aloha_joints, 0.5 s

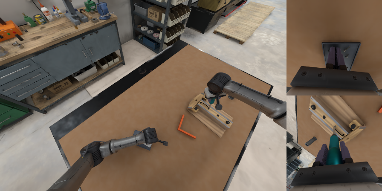R joints 82 60 -95 97 66 -94 39, 520 -442 227, 0 -41 -91, -1 91 -41, 34. L joints 26 10 -73 104 28 -101 138, 299 -40 20, 1 0 -100, -87 49 0, 3. Torso joints 391. Base. Head 0 60. Camera 227 0 763, 50 0 -87, 0 -100 0
[0.455, 0.182, -1.279, 1.824, 0.489, -1.766, 2.410, 0.03, 1.425, 1.048, -1.661, 1.695, 1.149, -1.638, 0.684, 0.36, 0.391, 0.000, 0.000, 0.000, 0.001, 1.046]

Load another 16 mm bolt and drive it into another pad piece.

[0.455, 0.182, -1.279, 1.824, 0.489, -1.767, 2.410, 0.05, 1.427, 1.047, -1.661, 1.695, 1.148, -1.640, 0.684, 0.00, 0.391, 0.000, 0.000, 0.000, 0.002, 1.046]
